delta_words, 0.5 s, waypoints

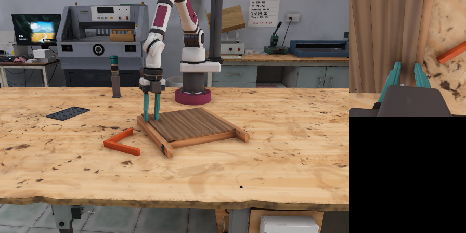R -85 337 969, -7 100 -2, -92 -7 -39, 26. Camera 384, 0 33 94, 100 1 0

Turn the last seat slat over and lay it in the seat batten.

R left 2 down 4 near 1 tipaway 1 tipright 3 close 6
